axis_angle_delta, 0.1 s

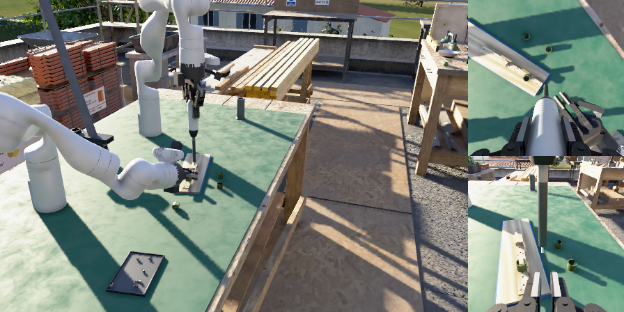R 466 -171 112, 2 92 -38, 100 -2 2, 10. L 464 -105 296, 0 -1 -100, 74 -68 1, 32. Camera 958 -1223 702, -28 86 -42, 95 31 1

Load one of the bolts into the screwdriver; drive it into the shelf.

right position: -0.1 -4.3 0.3; rotation: -0.80 0.07 -0.60 8.4
left position: -1.7 0.8 -1.4; rotation: -0.02 -0.47 -0.88 0.1; gripper: 0.0
